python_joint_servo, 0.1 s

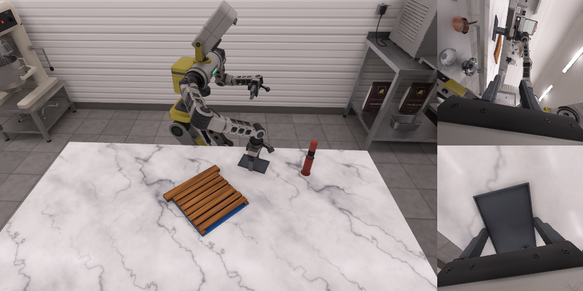R joints 97 59 -120 97 -89 66 43, 438 -330 15, -1 0 -100, -11 -99 0, 96. L joints -10 33 5 115 122 -81 -166, 310 141 139, 0 -100 1, 0 1 100, 40. Torso joints 342. Base. Camera 585 -1324 987, -25 72 -65, 95 31 -1
right.servo_j([1.685, 1.035, -2.097, 1.687, -1.555, 1.145, 0.746])
right.gripper.move(0.096)
left.servo_j([-0.170, 0.575, 0.088, 2.000, 2.138, -1.412, -2.905])
left.gripper.move(0.040)
torso.move(0.342)
base.move(0.000, 0.000, 0.000)

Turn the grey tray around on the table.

right.servo_j([1.709, 1.038, -2.085, 1.700, -1.554, 1.175, 0.695])
right.gripper.move(0.086)
left.servo_j([-0.172, 0.574, 0.089, 2.000, 2.138, -1.412, -2.907])
